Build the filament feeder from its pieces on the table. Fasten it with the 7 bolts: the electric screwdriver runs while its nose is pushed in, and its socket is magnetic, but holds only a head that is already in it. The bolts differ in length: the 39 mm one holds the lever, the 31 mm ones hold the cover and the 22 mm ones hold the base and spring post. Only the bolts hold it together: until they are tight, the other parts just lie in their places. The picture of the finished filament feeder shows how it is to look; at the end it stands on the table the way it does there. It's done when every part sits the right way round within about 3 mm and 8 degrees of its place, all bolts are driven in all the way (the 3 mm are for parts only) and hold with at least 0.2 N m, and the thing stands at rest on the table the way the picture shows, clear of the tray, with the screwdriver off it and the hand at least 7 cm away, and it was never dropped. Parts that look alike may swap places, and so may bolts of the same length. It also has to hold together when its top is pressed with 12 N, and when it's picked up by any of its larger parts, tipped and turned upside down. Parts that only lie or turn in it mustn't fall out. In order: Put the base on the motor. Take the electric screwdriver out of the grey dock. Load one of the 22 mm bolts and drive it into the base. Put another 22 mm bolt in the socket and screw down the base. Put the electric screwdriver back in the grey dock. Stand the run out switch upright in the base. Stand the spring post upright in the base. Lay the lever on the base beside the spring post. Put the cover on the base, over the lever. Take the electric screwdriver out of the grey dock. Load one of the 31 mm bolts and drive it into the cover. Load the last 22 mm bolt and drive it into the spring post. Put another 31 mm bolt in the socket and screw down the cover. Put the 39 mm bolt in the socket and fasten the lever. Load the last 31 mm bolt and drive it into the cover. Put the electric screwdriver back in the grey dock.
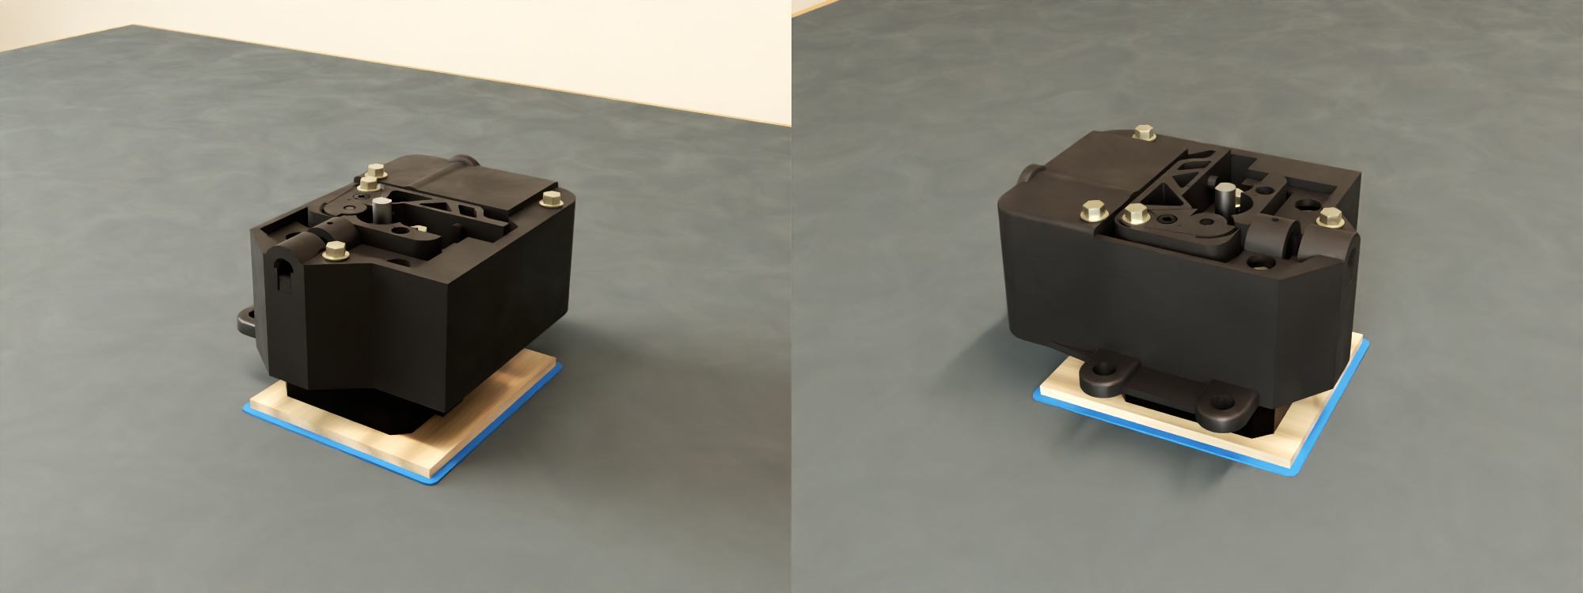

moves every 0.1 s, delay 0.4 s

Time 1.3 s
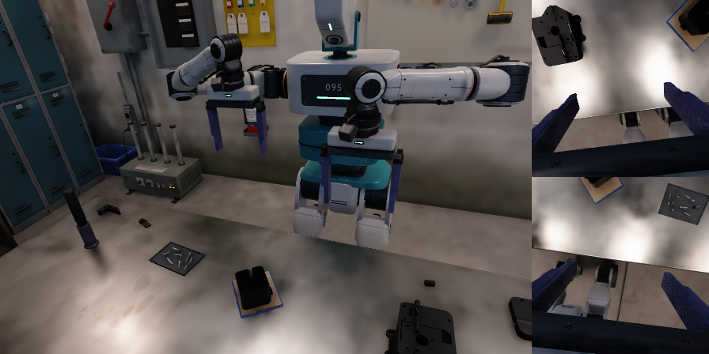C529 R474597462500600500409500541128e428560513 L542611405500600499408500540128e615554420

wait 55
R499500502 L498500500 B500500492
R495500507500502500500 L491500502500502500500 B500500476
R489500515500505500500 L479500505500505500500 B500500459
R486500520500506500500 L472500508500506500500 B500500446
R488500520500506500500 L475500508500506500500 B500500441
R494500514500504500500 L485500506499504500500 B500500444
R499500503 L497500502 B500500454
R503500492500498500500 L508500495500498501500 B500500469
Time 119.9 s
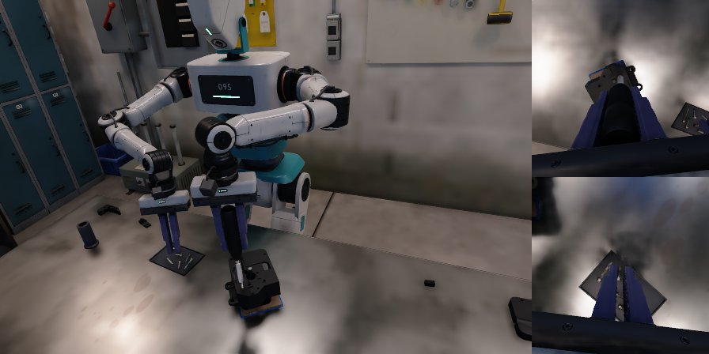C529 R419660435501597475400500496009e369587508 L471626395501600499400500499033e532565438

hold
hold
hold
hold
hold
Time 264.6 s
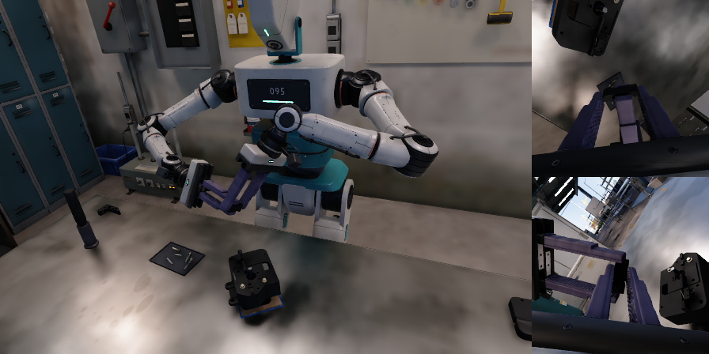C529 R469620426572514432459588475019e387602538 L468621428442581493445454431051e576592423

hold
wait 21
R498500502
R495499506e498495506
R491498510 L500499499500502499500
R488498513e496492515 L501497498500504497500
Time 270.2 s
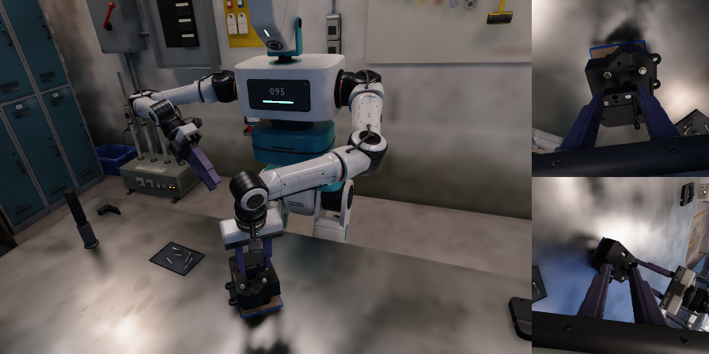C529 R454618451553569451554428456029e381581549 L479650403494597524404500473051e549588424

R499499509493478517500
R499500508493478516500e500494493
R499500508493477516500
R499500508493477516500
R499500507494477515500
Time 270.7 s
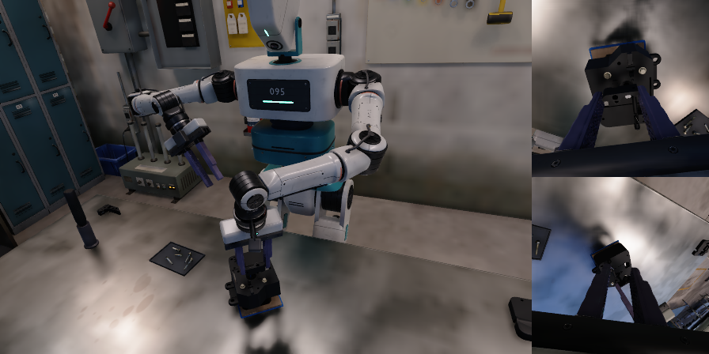C529 R453617456546578458586449497029e381580546 L479650403494597524404500473051e549588424

R499500507495476515500
R499500508495475515500
R499501508495475514500
R499501508495475513500
R500501508496475513500
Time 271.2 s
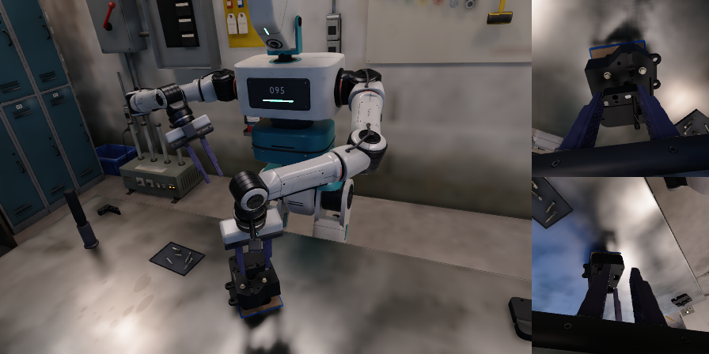C529 R452617460538586465588478543029e381578542 L479650403494597524404500473051e549587424

R500501507497474513500
R500501506497474513500
R500501506498474512500e501494488
R499501506498474511500
R499501505498473511500
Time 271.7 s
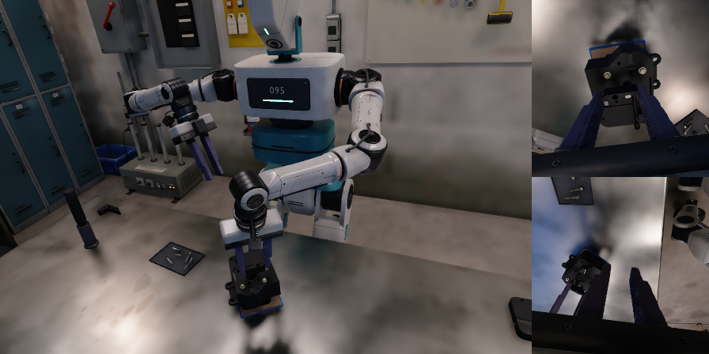C529 R452618465530591473559505580029e381577537 L479650403494597524404500473051e549587424

R500502505499473511500
R500501504500473510500e503492487
R500501504500473509500 Le501503499
R499502504500473509500 Le501506499
R499503504501472509500e504499485
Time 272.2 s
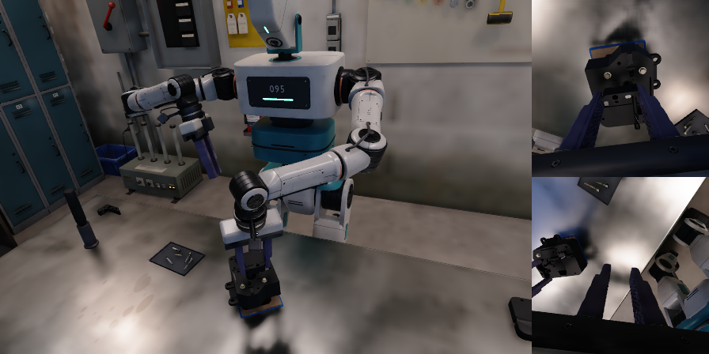C529 R452618468521596481509518598029e383575530 L479650403494597524404500473051e549587424

R500501503502472508500 Le501502498
R500500503502472507500e505495486
R500502503502472507500 Le501503499
R499501501502472507500e505496486
R499502502504474506500
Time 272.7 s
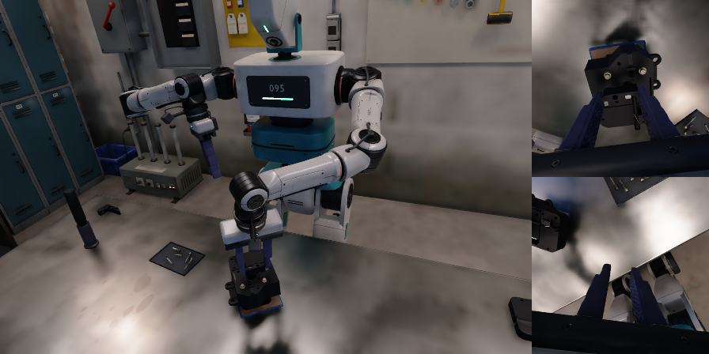C529 R451619470512599489455515588029e385573522 L479650403493597524404500473051e549587424

R499500501503477504500e504493490
R500501502502483503500e503491495
R500501501501489502500
R500500500501494501500e501495498
hold
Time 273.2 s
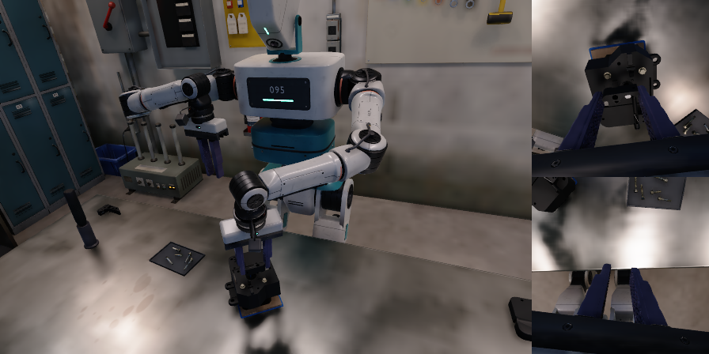C529 R451620472503600498416503554029e388571514 L479650403493597524404500473051e549587424

R500501500
hold
hold
hold
hold
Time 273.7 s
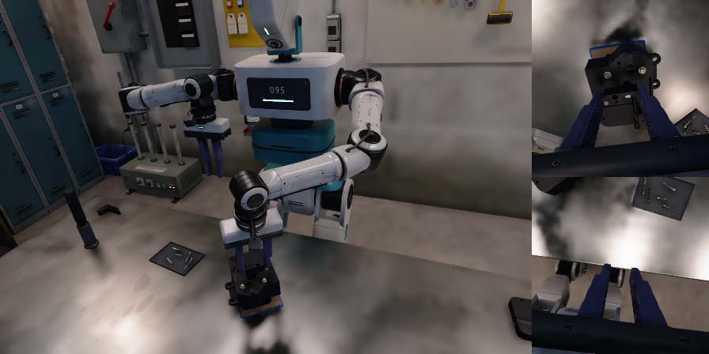C529 R451620472500600500408500540029e389568513 L479650403493597524404500473051e549587424

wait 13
L499502500
L499503500
L500504500
L500504500
L500505500
L500506501501501501500
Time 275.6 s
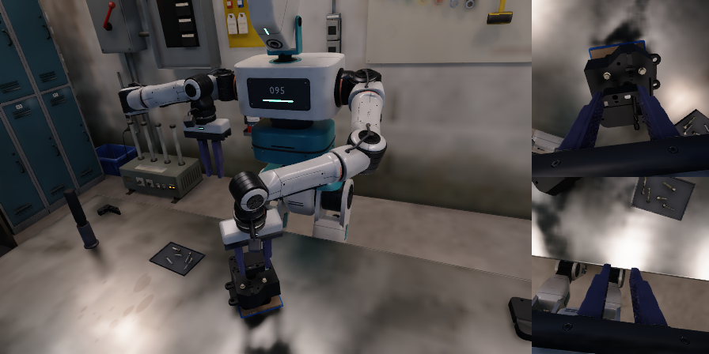C529 R451620472500600500409500541029e389568513 L479651403494597524404500473051e548587424

L500506501
L501505500500500500500
L501504500
L500504500
L500503500
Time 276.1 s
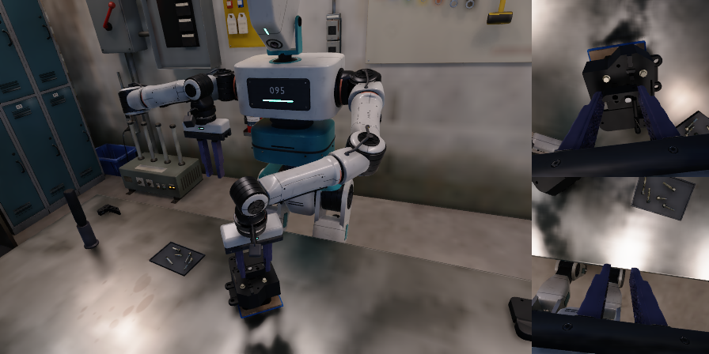C529 R451620472500600500409500541029e389568513 L479654403493597524404500474051e548589424

L500503500
L500503500
hold
L500503501
hold
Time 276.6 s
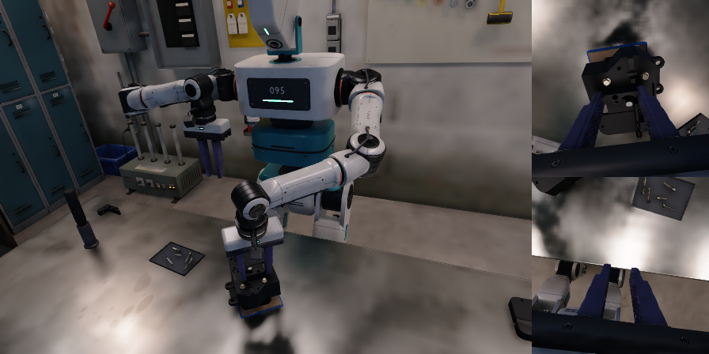C529 R451620472500600500409500541029e389568513 L479656403493597524404500473051e548590425

L500500500
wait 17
L500500500500500500514
L500500500500500500509
hold
hold
hold
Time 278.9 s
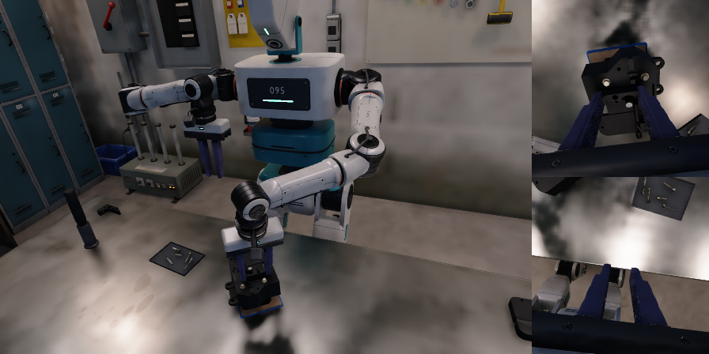C529 R451620472500600500409500541029e389568513 L479656403493597524404500473051e548590425

hold
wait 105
R499499500500503500500 L500497499
R498497501500507500531 L501492498
R495494502500513500500 L501488497
R492493504500519500500 L503484495499500500500
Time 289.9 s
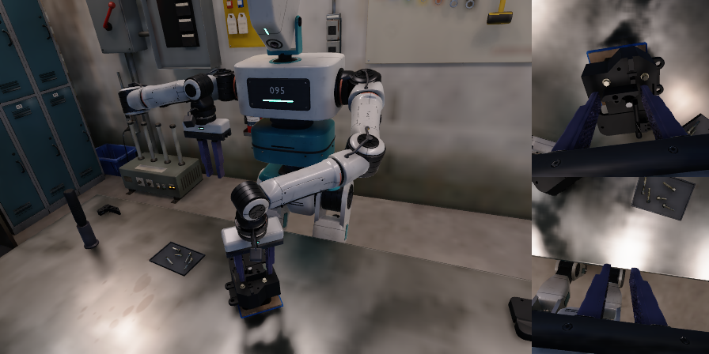C529 R451620472500600500409500541029e389568513 L479656403493597524404500473060e548590425

R484493507500524500500 L510478494497500499500
R476494510500527500500 L519472494495500499500
R468496514500529500500 L529473495495500499500
R463499516500529500500 L537478495495500498500
R458502517500528500500 L542483495495500498500
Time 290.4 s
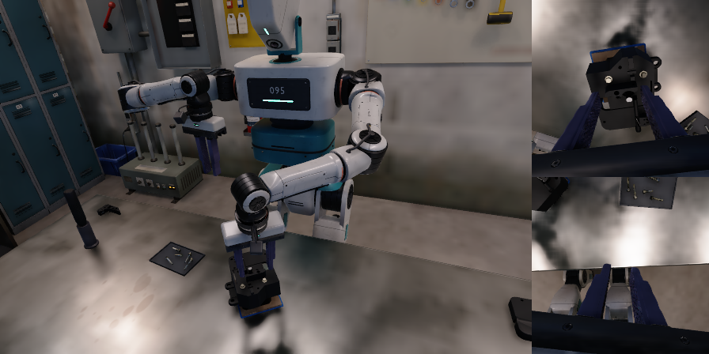C529 R448618473500600500421500561039e388567515 L481650401493597523404500473060e549587424

R455504518501527500500 L545487497495499498500
R454505518501525501500 L547491498495499498500
R454507518500524501500 L547493498496500498500
R454508518500523500500 L543497498496500498500
R454509518500522501500 L536500498495500498500
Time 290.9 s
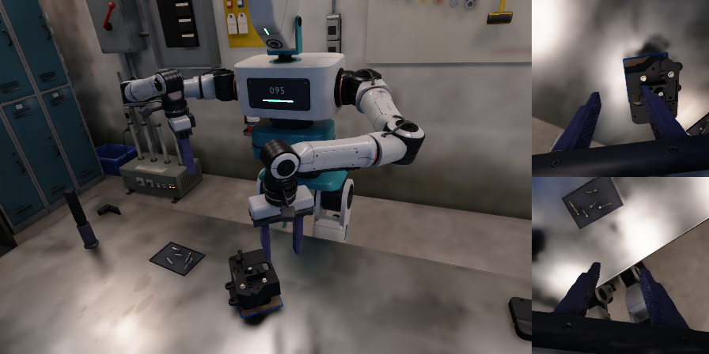C529 R427617480501600499465501594060e381568535 L500637399496599512404499473060e567582421

R454510518501521501500 L525502498495500498500
R455511518501521501500 L515503499497500499500
R455512519500521501500 L507502500499500499500
R455512519500521501500
R456512519500521500500
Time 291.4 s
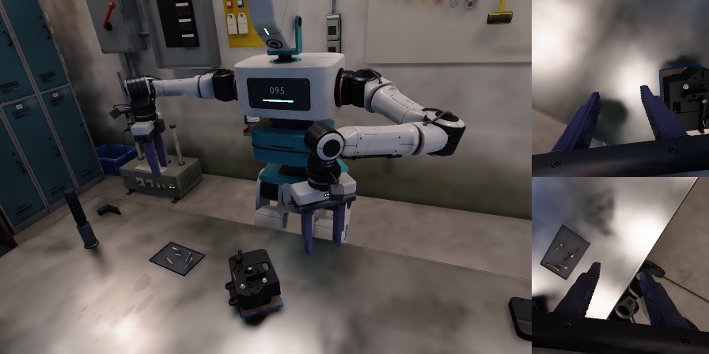C529 R401621489500600499510501600060e381570559 L522635399499600501404499472060e590581424

R457512518500521500500
R455513518500522501500
R453515518500523501500
R455516517500524501500
R457518517500525501500
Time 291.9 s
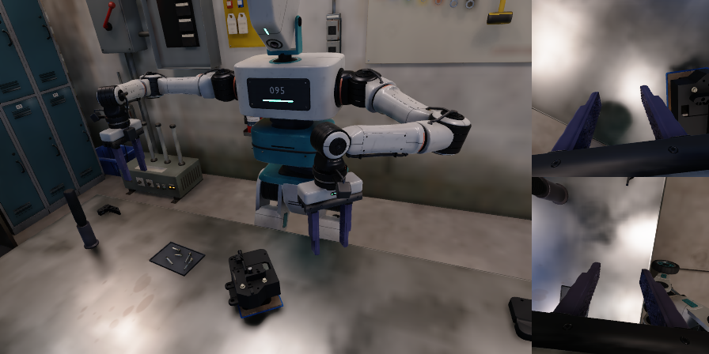C529 R376628499501600500549500587060e384571573 L525635399500600499404500472060e594580425

R459518516500526501500
R461518515500528501500
R466519512500529501500
R471519509500528501500
R480517507500526501500
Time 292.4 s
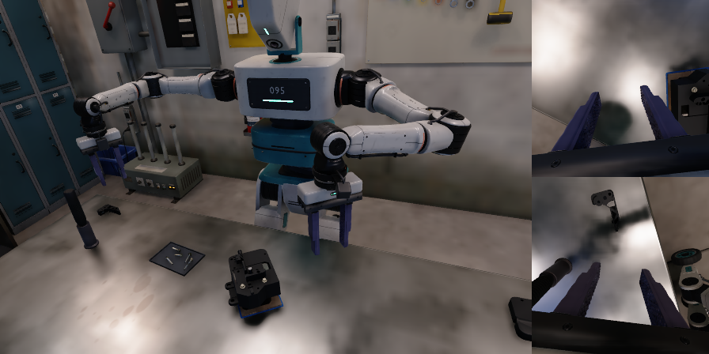C529 R350637508501600500583499556060e385571575 L525635399500600499404500472060e594580425

R488514504500523501500
R493509502500516501500
R496505500500510501500
R498502500
R499501500500501500500
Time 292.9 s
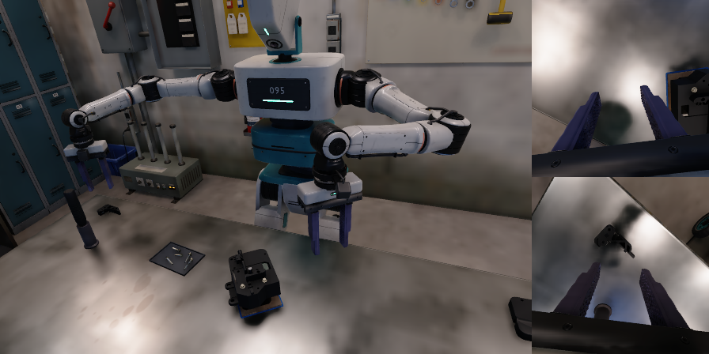C529 R334647514501600500600499507060e384573571 L525635399500600499404500472060e594580425

hold
hold
hold
hold
hold
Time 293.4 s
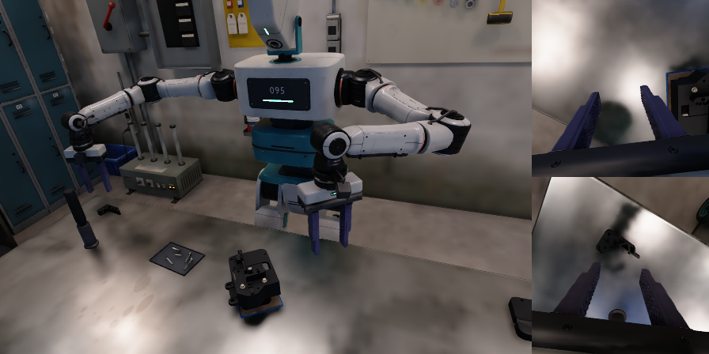C529 R332649514500600500600500493060e383574570 L525635399500600500404500472060e594580425

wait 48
R500499500500501500500
R500499500500502500500
R500498501500505500540
R500498502500508500540
R501503504500511500540
R501513507500514499540
R500522509500515499540
R500529509500516499500
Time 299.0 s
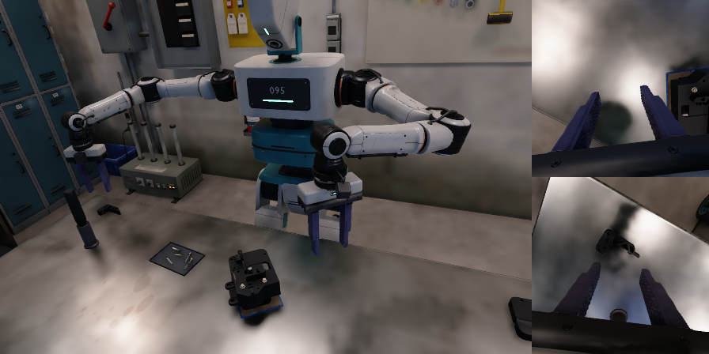C529 R333648514500600500599500489060e383574570 L525635399500600500404500472060e594580425

R500530508500515500500
R500525506500512500500
R500518504499509500500
R501512502499506500500
R501507501500504500500
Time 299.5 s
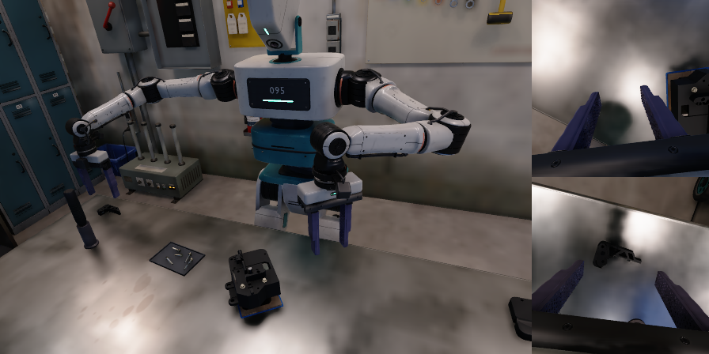C529 R333657518502600500593498463108e384575571 L525635399500600500404500472060e594580425

hold
hold
hold
hold
hold
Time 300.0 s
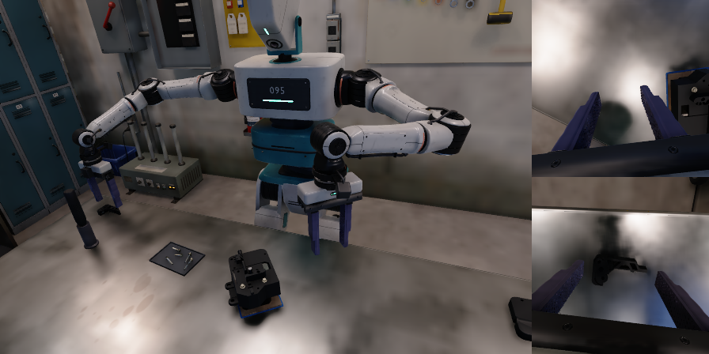C529 R333666520502600499586498449108e384576571 L525635399500600499404500472060e594580425

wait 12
R501502500
R501505500499499502500
R500510501499499504500
R500515501499499504500
R500517500
R500515500500500501500
R500510500
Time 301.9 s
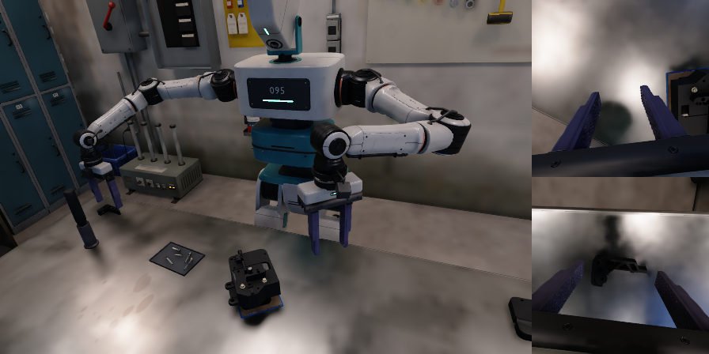C529 R333668520501600498586499449108e384576571 L525635399500600500404500472060e594580425

hold
hold
R500500499500500500475
hold
hold
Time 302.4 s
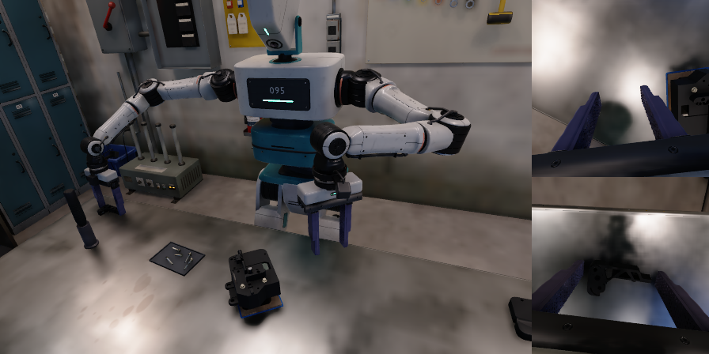C529 R333675520497600498587502450108e384577571 L525635399500600500404500472060e594580425

hold
R500500500
hold
R500500500500500500492
hold
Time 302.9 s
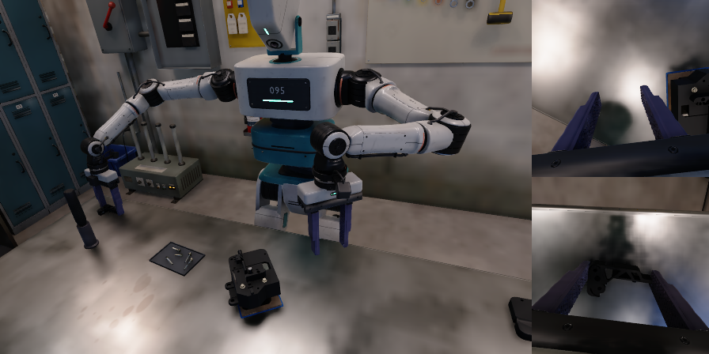C529 R333675520497600498587502450090e384577571 L525635399500600500404500472060e594580425

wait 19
R500498500
R500493500
R502486499500498500500
R506480496500495500500
R514477489500493500500
R524478479500492499500
R532481473500492499500
R536485470500492499500
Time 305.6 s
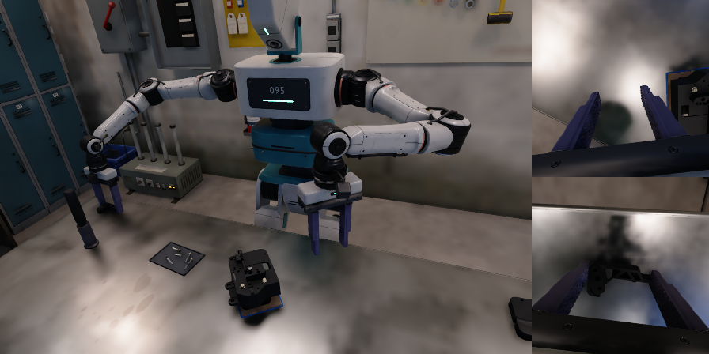C529 R333672520497600497587502451090e384576572 L525635399500600500404500472060e594580425

R538487468500493499500
R540488467500494499500
R540490467500495499500
R539491468500495499500
R539491468500495500500
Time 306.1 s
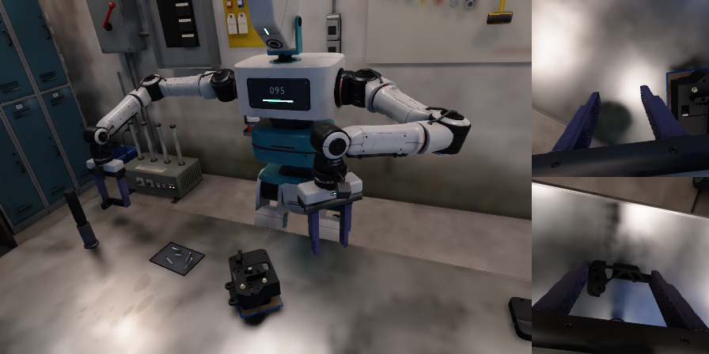C529 R348661509497600497593502464090e385574575 L525635399500600500404500472060e594580425

R539491468500495500500e494504478
R538491468500496499500
R538492467500496499500
R538493467500495499500
R538493467500495500500
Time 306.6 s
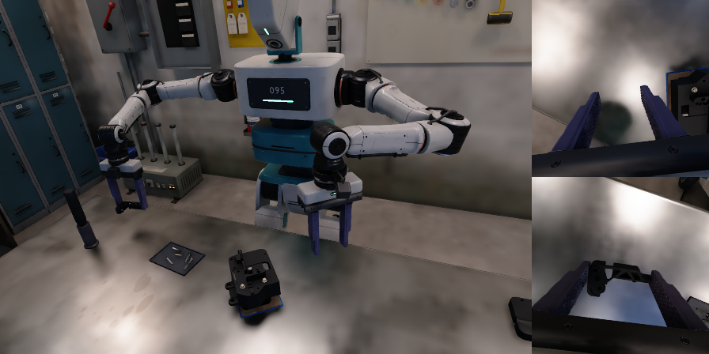C529 R371655491498600497597501474090e383577567 L525635399500600499404500472060e594580425

R539493467500496500500e498505462
R540495468500496499500
R540495469500496499500 L500500500
R539494469499496500500
R538494469499496500500
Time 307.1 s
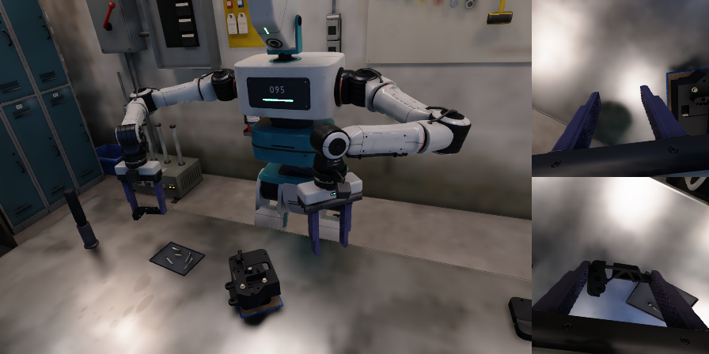C529 R392651474498600497599501483090e381581550 L525635399500600499404500472060e594580425

R538494468500495499500
R538494467500495499500
R539495467499496500500
R538496467499496500500
R538496466499495500500
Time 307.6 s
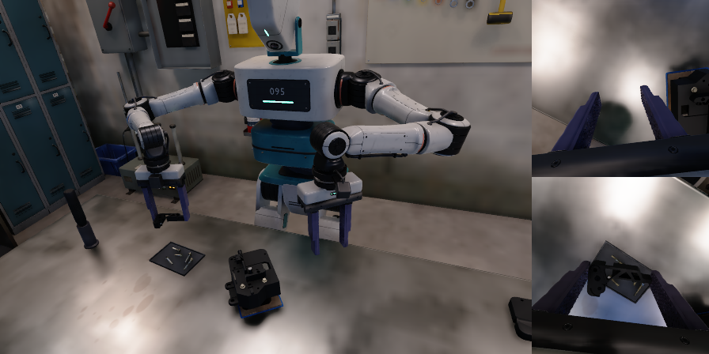C529 R415648457499600497600501490090e384583527 L525635399500600499404500472060e594581425

R538497466499495500500
R538497467499495500500
R538498468500495500500
R539499468500495500500
R539500468499494500500
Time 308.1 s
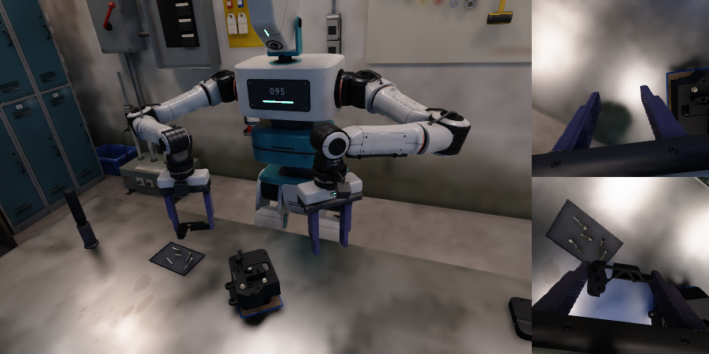C529 R437645439500600497600500499090e396584503 L525635399500600499404500472060e594581425

R539501468498493499500
R537503469499492499500
R532507472499491500500
R525509478499492500500
R515509486499494500500
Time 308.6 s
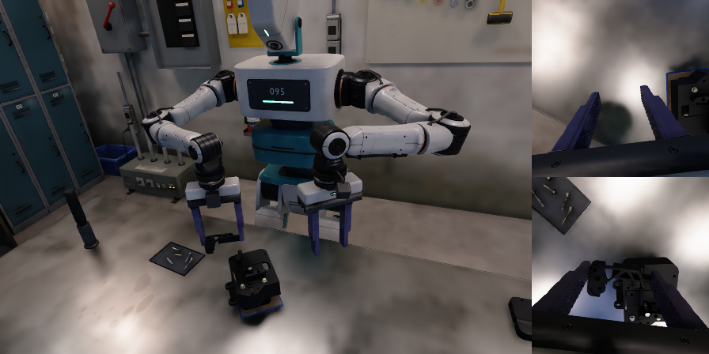C529 R460644422500600498600500510090e416583484 L525635399500600499404500472060e594581425

R506507494499496500500
R501503498
hold
hold
hold
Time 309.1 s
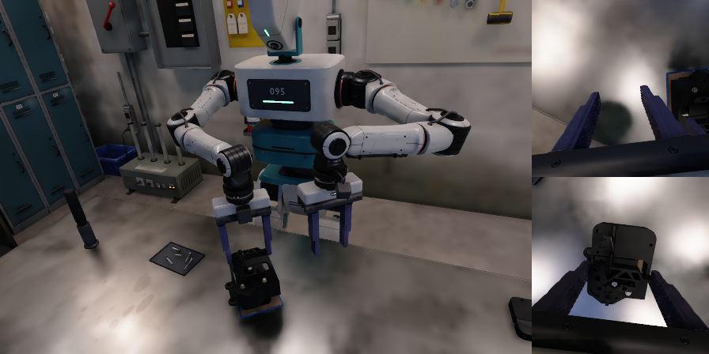C529 R476648409501600498597500524090e435582475 L525635399500600499404500472060e594581425

hold
hold
R500500500500499500500
hold
hold
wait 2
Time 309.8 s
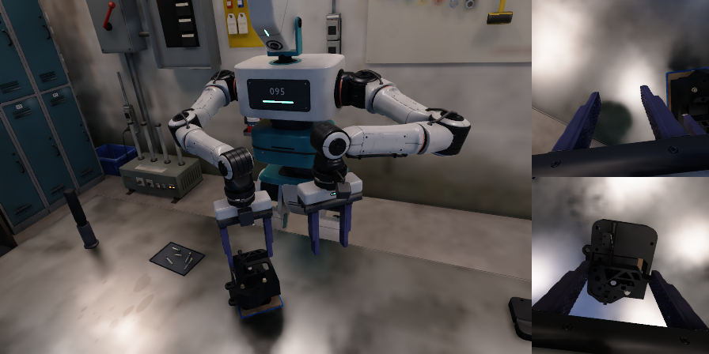C529 R476649409501600497597500526090e435583475 L525635399500600500404500472060e594581425

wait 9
R500502500
R500503501500501500500
R500504501
R500505501
R500506501499500500500
R499505501
R499505500
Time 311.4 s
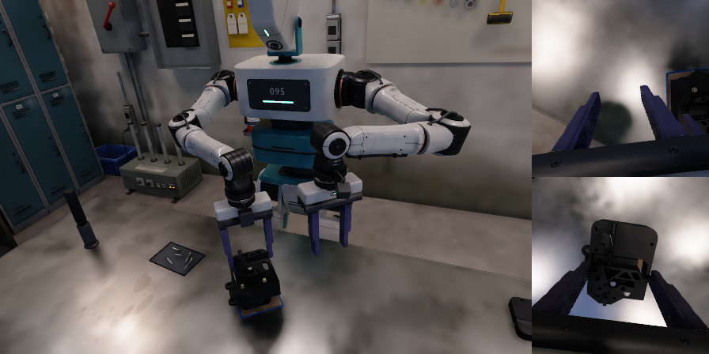C529 R476650409501600497597500525090e435583475 L525635399500600500404500472060e594581425

R500505499
R501505499
R501504500
R500504501
R500504501
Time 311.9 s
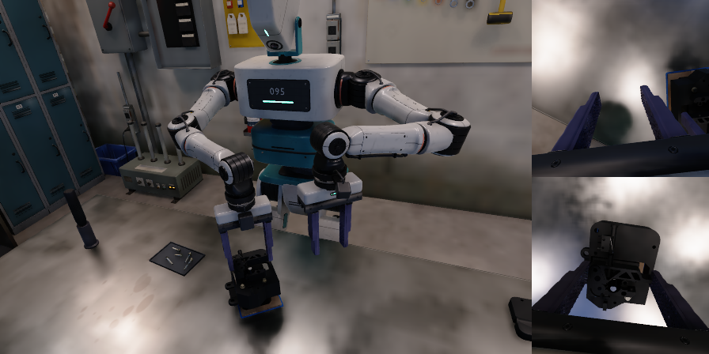C529 R476653409501600497597500525090e434585475 L525635399500600500404500472060e594581425

R500503500
R500502500
R500503500
R500503500
R500502500
